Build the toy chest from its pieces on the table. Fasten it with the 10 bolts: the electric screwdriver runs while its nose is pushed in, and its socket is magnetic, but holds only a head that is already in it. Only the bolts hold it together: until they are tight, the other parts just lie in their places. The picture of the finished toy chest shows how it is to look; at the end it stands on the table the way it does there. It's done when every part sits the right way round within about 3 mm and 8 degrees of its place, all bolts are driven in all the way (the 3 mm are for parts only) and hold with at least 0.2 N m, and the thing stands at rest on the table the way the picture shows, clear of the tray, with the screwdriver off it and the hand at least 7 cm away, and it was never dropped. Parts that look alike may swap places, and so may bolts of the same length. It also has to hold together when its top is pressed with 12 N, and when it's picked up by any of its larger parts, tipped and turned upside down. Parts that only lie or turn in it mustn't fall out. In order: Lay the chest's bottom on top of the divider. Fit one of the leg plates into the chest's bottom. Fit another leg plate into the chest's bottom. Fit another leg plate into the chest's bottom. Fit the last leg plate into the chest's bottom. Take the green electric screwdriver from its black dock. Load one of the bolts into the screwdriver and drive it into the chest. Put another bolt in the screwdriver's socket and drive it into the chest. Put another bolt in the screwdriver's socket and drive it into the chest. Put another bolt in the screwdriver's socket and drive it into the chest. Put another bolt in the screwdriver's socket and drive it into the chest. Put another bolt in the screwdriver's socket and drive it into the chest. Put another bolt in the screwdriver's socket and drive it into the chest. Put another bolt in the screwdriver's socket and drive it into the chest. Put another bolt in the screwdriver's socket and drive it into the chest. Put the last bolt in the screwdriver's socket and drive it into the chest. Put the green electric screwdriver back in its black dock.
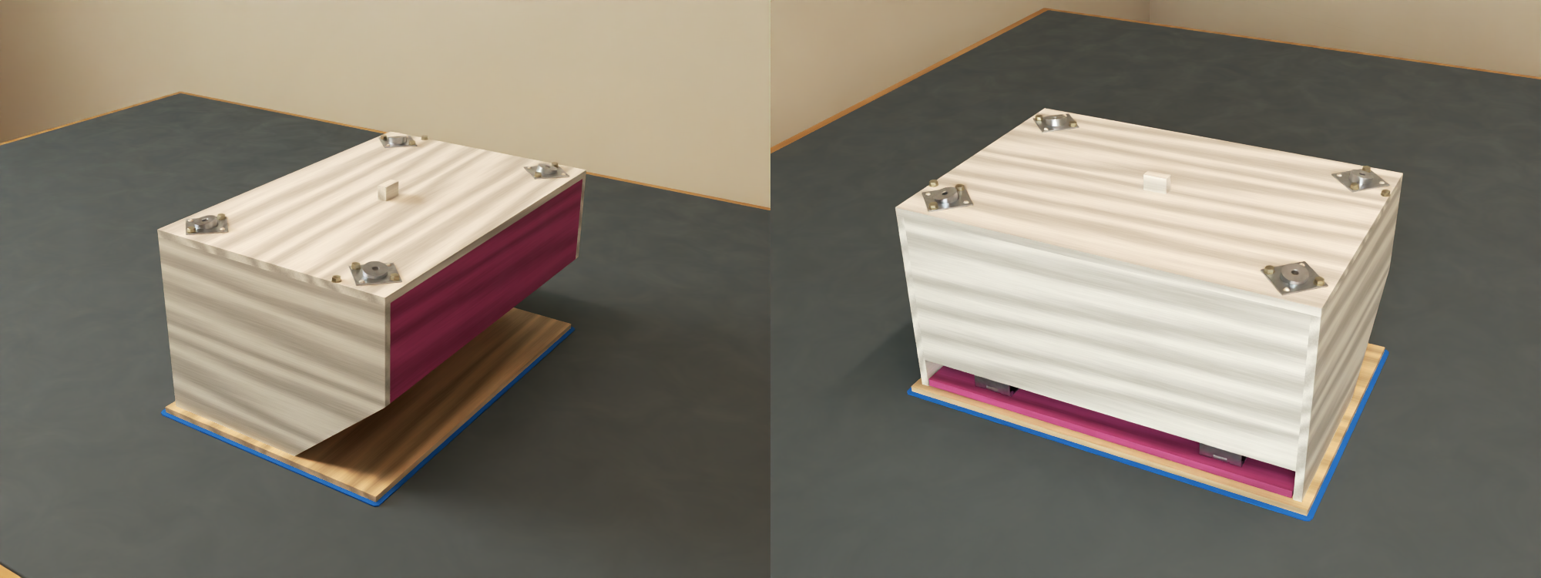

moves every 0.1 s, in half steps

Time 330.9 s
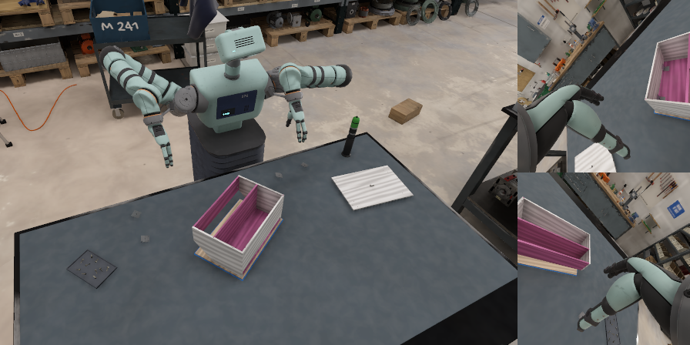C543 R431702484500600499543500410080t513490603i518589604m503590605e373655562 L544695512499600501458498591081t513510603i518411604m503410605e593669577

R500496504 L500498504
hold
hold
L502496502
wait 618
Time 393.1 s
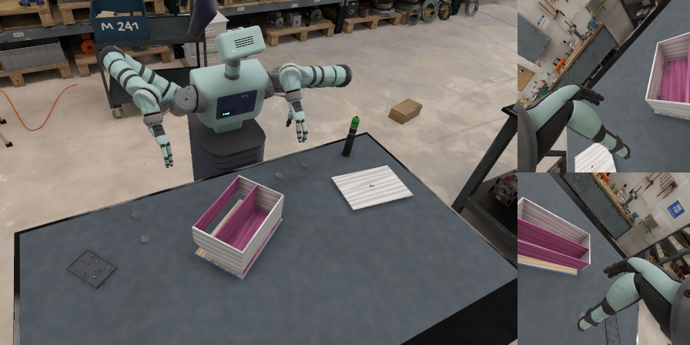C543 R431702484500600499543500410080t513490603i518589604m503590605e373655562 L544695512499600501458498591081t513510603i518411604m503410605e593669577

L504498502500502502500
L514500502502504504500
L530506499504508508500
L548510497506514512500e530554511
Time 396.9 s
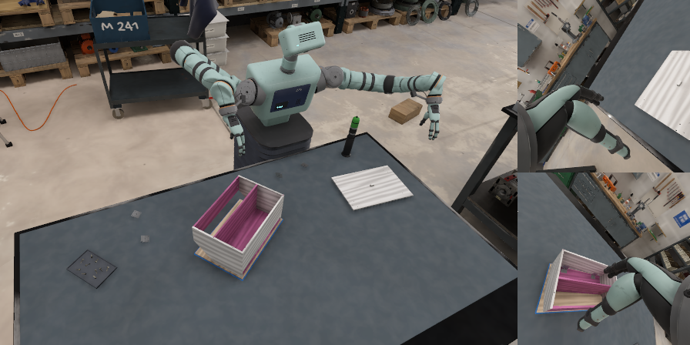C543 R495702502499600499542500409080t513490603i518589604m503590605e436654580 L696720558499600501491499600081t513510603i518411604m503410605e676711642

B506533500
B504522500
B502511499
hold
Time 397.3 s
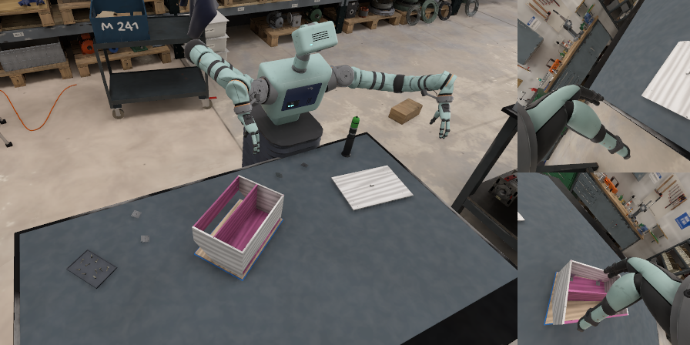C543 R505702505499600499542500409080t513490603i518589604m503590605e446655583 L707720560499600501491499600081t513510603i518411604m503410605e686711644

hold
hold
hold
hold
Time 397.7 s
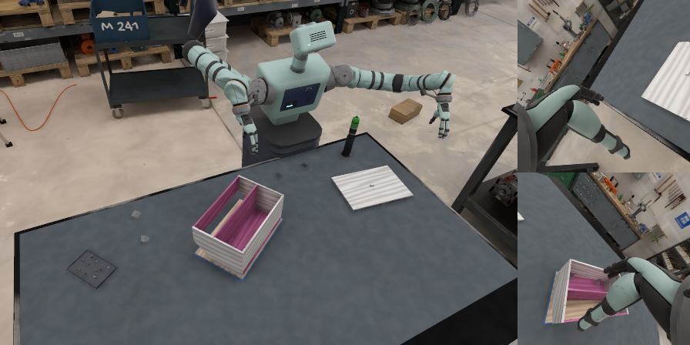C543 R504702504500600499542500409080t513490603i518589604m503590605e446654583 L705719560500600502491498600081t513510603i518411604m503410605e686711644

hold
hold
hold
hold
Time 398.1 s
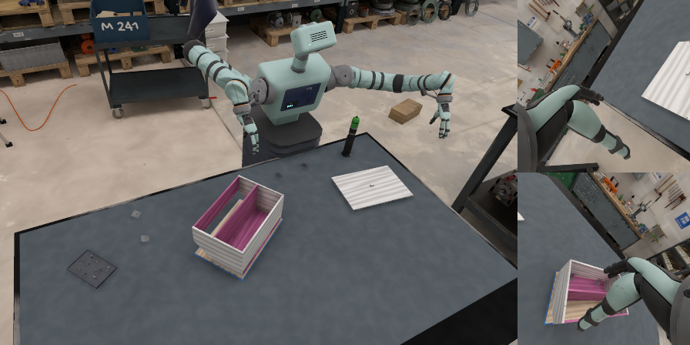C543 R504702504500600499542500409080t513490603i518589604m503590605e446654583 L706720560500600501491499600081t513510603i518411604m503410605e686711644

hold
hold
Ri499500500m500496500
Ri498500500m500476497
Ri496500500m501455480
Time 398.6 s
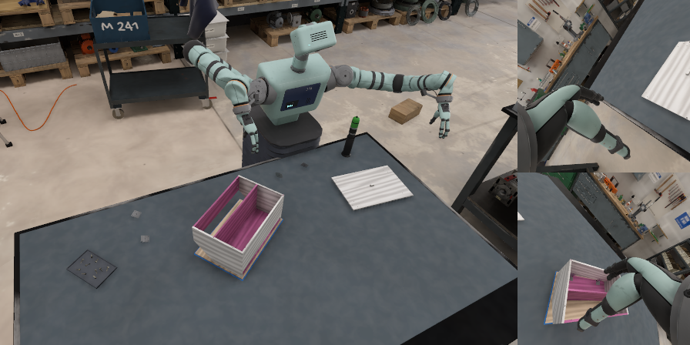C543 R504702504500600499542500409080t513490603i517589604m503583605e446654583 L706720560500600501491498600081t513510603i518411604m503410605e686711644

Ri496500500m501454466
Rm501471462
hold
hold
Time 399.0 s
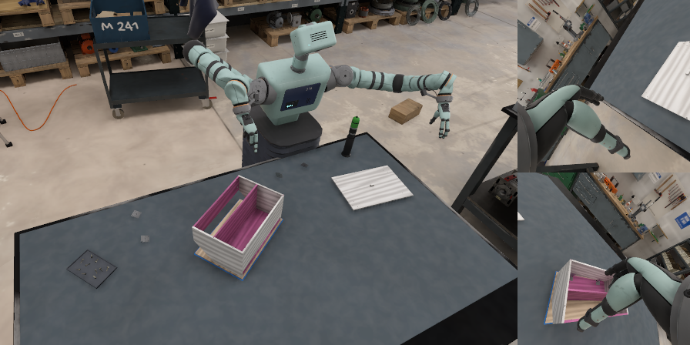C543 R504702504500600499542500409060t513490603i513588604m505537565e446654583 L706720560500600502491498600081t513510603i518411604m503410605e686711644

Rm501499496
Rm500500498
Rm500500499
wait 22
R500498500
R502500494502500496500e494512482
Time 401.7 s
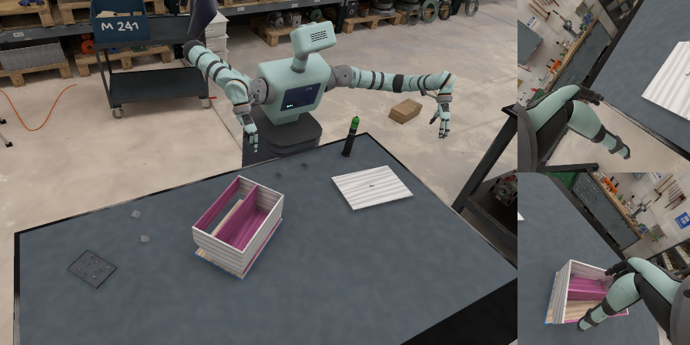C543 R504702504500600499542500409060t513489603i513588604m505537563e446654582 L706720560500600501491498600081t513510603i518411604m503410605e686711644

R504504490506502494500e487522468
R506508484508502492500e483530458
R510512478508502490500e483538446
R517518472510502490500e485548434
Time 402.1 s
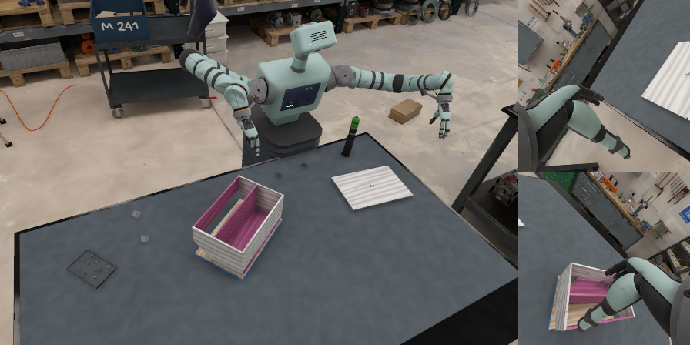C543 R506705500506600505541502409060t513489603i513588604m505537563e443661574 L706720560500600501491499600081t513510603i518411604m503410605e686711644

R527520467512502490500e492556422
R537524465514500490500
R549530463516500490500
R563534463518500492500e526576393
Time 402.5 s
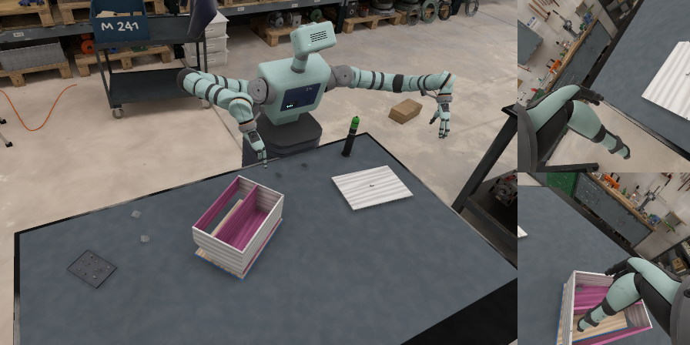C543 R515711492514598516541509409060t513489603i513588604m505537563e443673556 L706720560500600502491498600081t513510603i518411604m503410605e686711644

R579536464518500496500
R597536468516498500500e570570388
R615538473514498502500
R634532479510500504500
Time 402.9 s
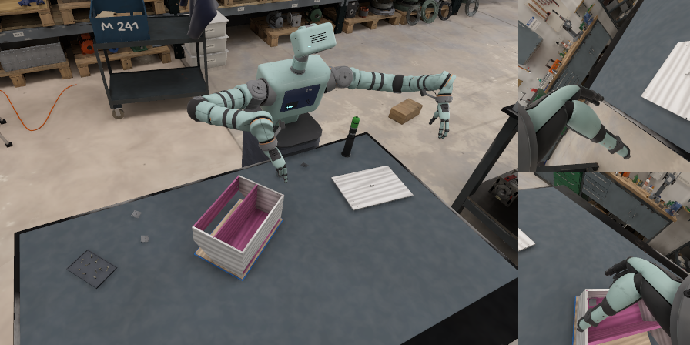C543 R536720485514594530542521412060t513489603i513588604m505537563e457689532 L705720560500600502491498600081t513510603i518411604m503410605e686712644

R648526489508502504500e628546413
R660524502504502506500
R668520516500504506500e657532445
R673520532496506506500e663530462
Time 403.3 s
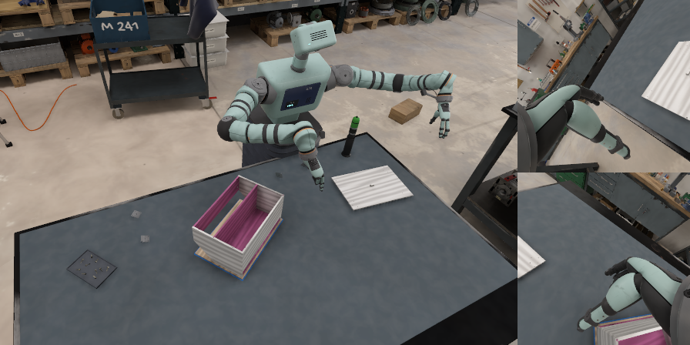C543 R570726484510593535540528413060t513489603i513588604m505537563e488697516 L706720560500600502491498600081t513510603i518411604m503410605e686711645

R671514546492506506500e666516484
R663508562488504508500e660506504
R652506577484504508500e655502523
R638504585480504506500
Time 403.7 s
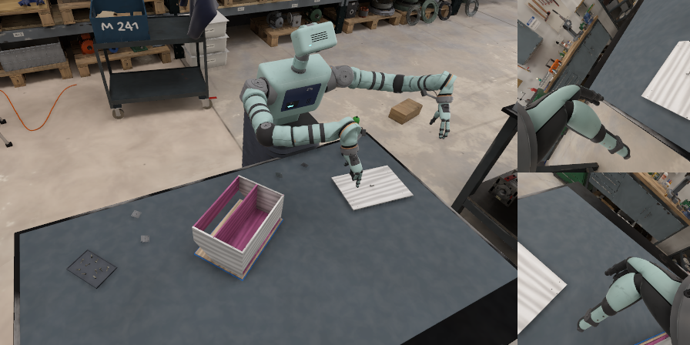C543 R607729496504596528534525410060t513489603i513588604m505537563e523699516 L706720560500600502491498600081t513510603i518411604m503410605e686711645

R620500591478504504500e629494549
R604502592478504504500
R588500588478502502500e601498560
R572498582478500500500
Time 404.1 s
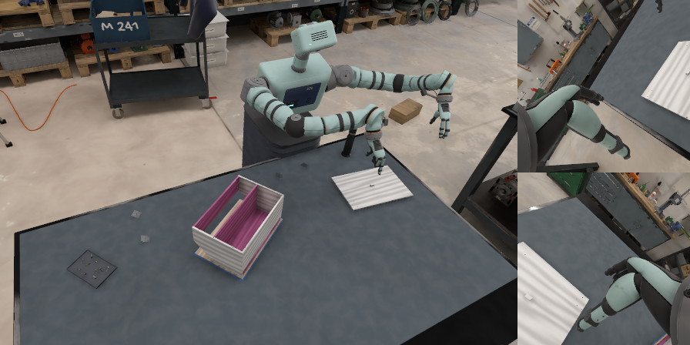C543 R631730515500599513531513406060t513489603i513588604m505537563e549697527 L706720560500600502491498600081t513510603i518411604m503410605e686711645

R558498573480500500500
R543498561484502500500e555502549
R529498549488500498500
R519498534492500498500
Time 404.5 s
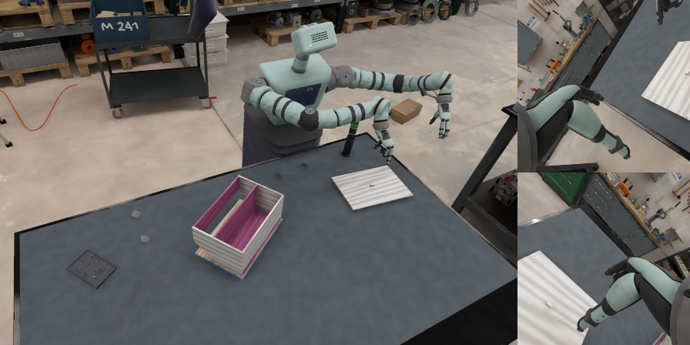C543 R642730528499600502531502405060t513489603i513588604m505537563e561696537 L706720560500600502491498600081t513510603i518411604m503410605e686711644

R508496518496500498500
hold
hold
hold
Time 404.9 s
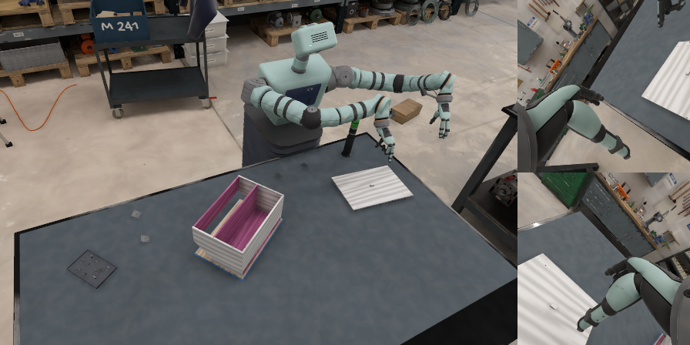C543 R644730531500600499531499405060t513489603i513588604m505537563e562696539 L706720560500600501491499600081t513510603i518411604m503410605e686711644

R496496502
hold
hold
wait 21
R496496502498500500500e504514506
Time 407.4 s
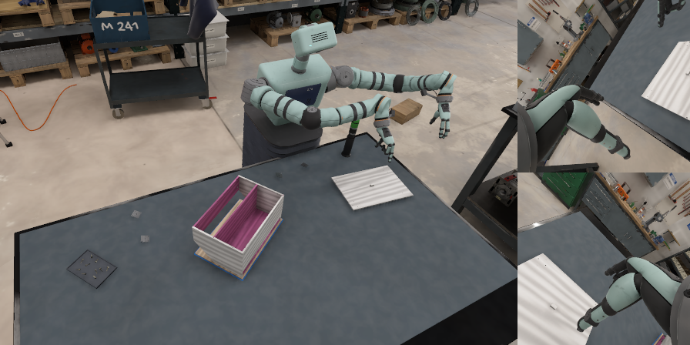C543 R644730531500600499531499405060t513489603i513588604m505537563e562696539 L706720560500600501491499600081t513510603i518411604m503410605e686711644

Re508534510
Re508546514
Re510546516
hold
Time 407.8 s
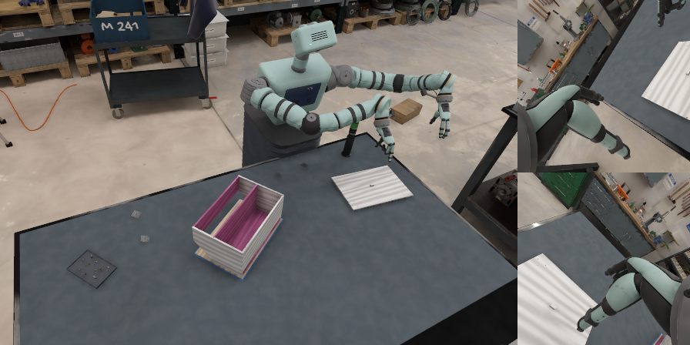C543 R644730531500600499531499405060t513489603i513588604m505537563e563704541 L706720560500600502491498600081t513510603i518411604m503410605e686711644

hold
R496498500
hold
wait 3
Rt500502501i500498501
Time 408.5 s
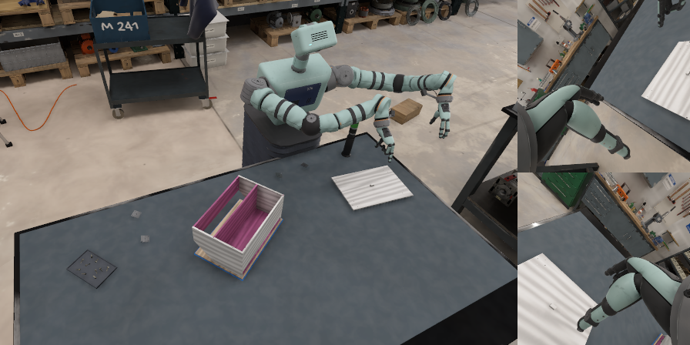C543 R644730531500600498531499405060t513489603i513588604m505537563e563705541 L706720560500600501491498600081t513510603i518411604m503410605e686711644

R496500502t500507501i500493499
R496504502t500510498i500488494
R496510500t500512494i500488489
R496518500i500489488
